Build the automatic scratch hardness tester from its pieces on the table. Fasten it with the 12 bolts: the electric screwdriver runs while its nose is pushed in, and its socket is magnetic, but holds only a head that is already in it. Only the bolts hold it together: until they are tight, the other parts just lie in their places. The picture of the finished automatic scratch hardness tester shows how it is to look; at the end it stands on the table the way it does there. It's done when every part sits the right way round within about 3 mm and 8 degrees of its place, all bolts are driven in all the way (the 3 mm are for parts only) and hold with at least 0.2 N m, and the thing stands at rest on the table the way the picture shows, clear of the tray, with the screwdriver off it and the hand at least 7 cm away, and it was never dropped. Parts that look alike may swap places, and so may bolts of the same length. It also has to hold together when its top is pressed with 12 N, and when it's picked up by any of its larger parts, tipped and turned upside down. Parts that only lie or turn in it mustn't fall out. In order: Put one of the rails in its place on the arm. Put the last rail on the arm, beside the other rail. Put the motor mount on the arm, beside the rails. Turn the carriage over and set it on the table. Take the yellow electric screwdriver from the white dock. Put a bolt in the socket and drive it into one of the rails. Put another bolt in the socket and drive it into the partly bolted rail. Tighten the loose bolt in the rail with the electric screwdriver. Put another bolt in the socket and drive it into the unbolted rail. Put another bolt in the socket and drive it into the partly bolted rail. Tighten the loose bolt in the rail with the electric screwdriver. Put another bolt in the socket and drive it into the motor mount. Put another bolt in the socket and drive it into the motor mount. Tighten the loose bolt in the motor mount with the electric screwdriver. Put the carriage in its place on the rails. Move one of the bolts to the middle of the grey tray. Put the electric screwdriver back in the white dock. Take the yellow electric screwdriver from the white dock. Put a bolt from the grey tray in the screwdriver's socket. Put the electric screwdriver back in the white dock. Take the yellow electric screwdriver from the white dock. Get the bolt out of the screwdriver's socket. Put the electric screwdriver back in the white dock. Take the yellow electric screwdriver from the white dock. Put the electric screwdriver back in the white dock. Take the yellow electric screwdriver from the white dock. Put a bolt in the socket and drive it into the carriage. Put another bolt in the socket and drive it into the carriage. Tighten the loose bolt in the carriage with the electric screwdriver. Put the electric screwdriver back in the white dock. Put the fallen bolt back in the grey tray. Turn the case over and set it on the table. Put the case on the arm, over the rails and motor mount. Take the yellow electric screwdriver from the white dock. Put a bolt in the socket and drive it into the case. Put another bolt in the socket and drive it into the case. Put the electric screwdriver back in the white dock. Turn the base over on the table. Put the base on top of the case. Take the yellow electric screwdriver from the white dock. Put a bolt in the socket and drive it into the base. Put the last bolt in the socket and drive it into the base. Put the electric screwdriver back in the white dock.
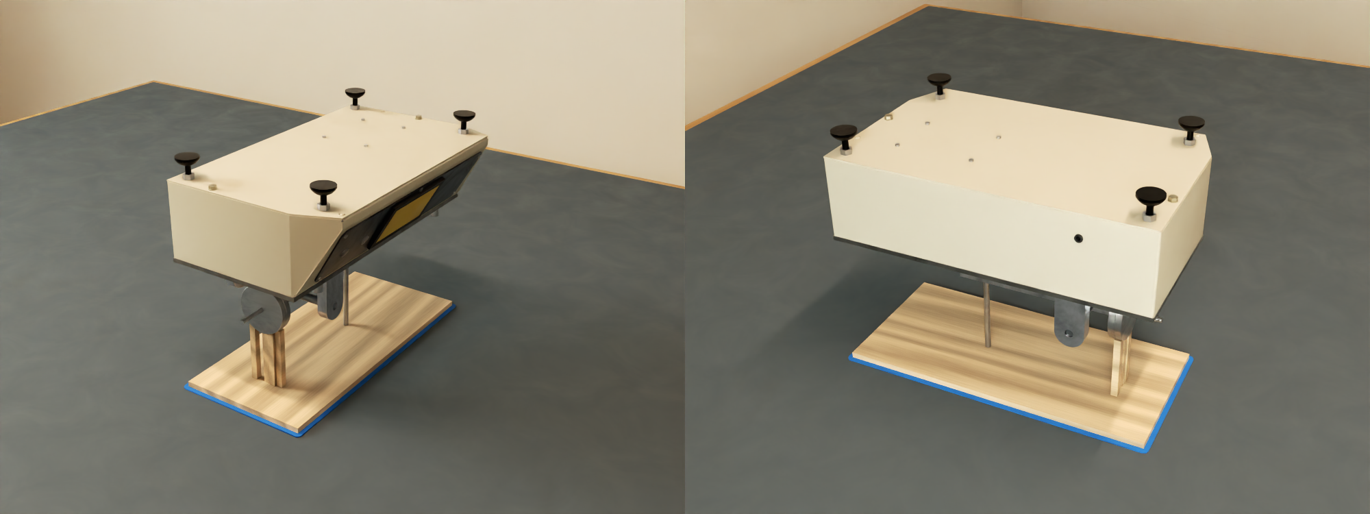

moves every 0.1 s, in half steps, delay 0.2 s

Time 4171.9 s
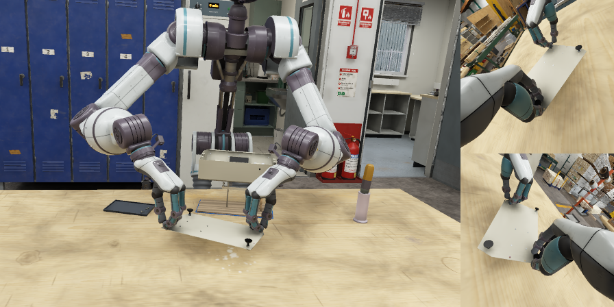C514 R461603505501600500579500439009t521542653i534572654m509570654e377564612 L525606513501600500574500567008t521458653i534428655m509431654e598578625

R502418500501500496500 L498410502502500498500
R502420500 L498410502501500496500
R504420501 L498414502e496474465
R502422500500500498500 L498418500
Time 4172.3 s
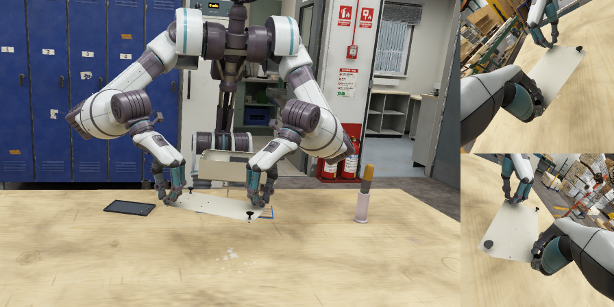C514 R461587505502600500579498439009t521542653i534572654m509570654e375559608 L524588513502600500574498567008t521458653i534429655m509431654e599572618

R500426498 L498424500502502498500t502489497
R500440498501500496500m500496498 L498438500
R500458500 L498456498
R500482502 L498478500500500500500
